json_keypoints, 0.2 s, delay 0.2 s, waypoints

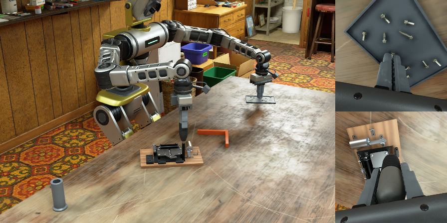R 495 -371 171, 1 1 -100, 64 -77 0, 32. L 484 426 16, -3 2 -100, -47 -88 0, 2. Base. Camera 1278 -1694 853, -50 78 -38, 84 53 -2
{"right": {"points": [493.8, -371.9, 290.9, 477.8, -350.9, 170.9, 511.4, -390.9, 170.8]}, "left": {"points": [487.6, 423.6, 136.1, 479.0, 416.2, 16.1, 489.4, 435.4, 16.2]}, "base": [0.0, 0.0, 0.000]}

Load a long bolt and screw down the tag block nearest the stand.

{"right": {"points": [494.1, -372.2, 291.5, 488.4, -364.4, 171.5, 501.5, -379.6, 171.5]}, "left": {"points": [488.1, 424.0, 145.3, 479.9, 416.6, 25.4, 489.3, 434.3, 25.4]}, "base": [0.0, -0.1, -0.001]}
